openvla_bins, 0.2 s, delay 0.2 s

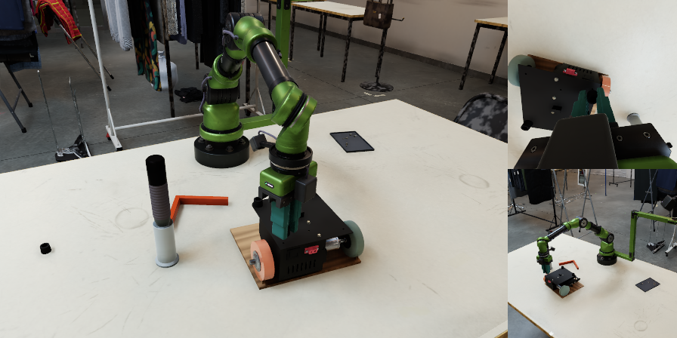R 55 103 694, -2 87 49, -69 34 -64, 18. Camera 557, 2 -87 -49

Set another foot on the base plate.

127 134 131 128 128 128 0
